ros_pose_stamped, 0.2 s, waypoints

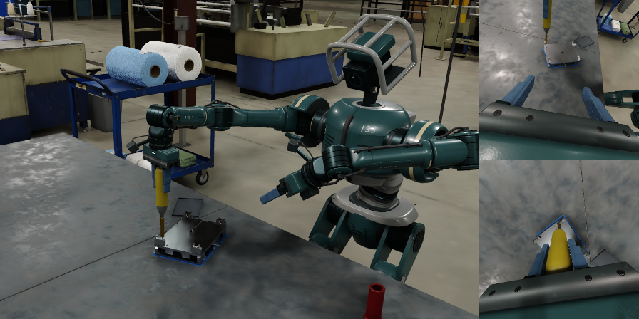R 612 -304 232, 0 0 -100, 1 -100 0, 34. L 513 48 296, 1 -78 -63, -100 -2 0, 90. Base. Camera 1440 791 816, -68 -65 -34, -70 72 3
right_pose: {position: {x: 0.6120, y: -0.3039, z: 0.2317}, orientation: {x: 1.000, y: 0.005, z: 0.000, w: 0.002}}
right_gripper: {position: 0.0342}
left_pose: {position: {x: 0.5134, y: 0.0478, z: 0.2959}, orientation: {x: 0.644, y: -0.633, z: 0.307, w: 0.301}}
left_gripper: {position: 0.0900}
base: {forward: 0.0000, left: 0.0000, turn_left: 0.000}

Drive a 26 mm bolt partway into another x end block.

right_pose: {position: {x: 0.6125, y: -0.3041, z: 0.2333}, orientation: {x: 1.000, y: 0.007, z: 0.001, w: 0.001}}
right_gripper: {position: 0.0001}
left_pose: {position: {x: 0.5132, y: 0.0479, z: 0.2960}, orientation: {x: 0.647, y: -0.631, z: 0.306, w: 0.300}}
base: {forward: -0.0001, left: -0.0001, turn_left: 0.000}
